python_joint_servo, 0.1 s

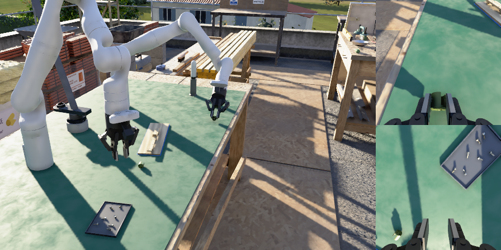R joints 26 28 48 109 -25 55 -5, 459 -390 163, 0 0 -100, -63 -77 0, 26. L joints -35 67 -24 75 -30 62 128, 609 320 37, 5 -77 -63, -100 -6 0, 20. Camera 958 -1223 702, -28 86 -42, 95 31 1
right.servo_j([0.446, 0.488, 0.844, 1.895, -0.445, 0.955, -0.083])
right.gripper.move(0.026)
left.servo_j([-0.615, 1.166, -0.412, 1.311, -0.516, 1.086, 2.233])
left.gripper.move(0.020)

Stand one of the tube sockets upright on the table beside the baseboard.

left.servo_j([-0.628, 1.191, -0.419, 1.304, -0.525, 1.088, 2.244])
left.gripper.move(0.000)
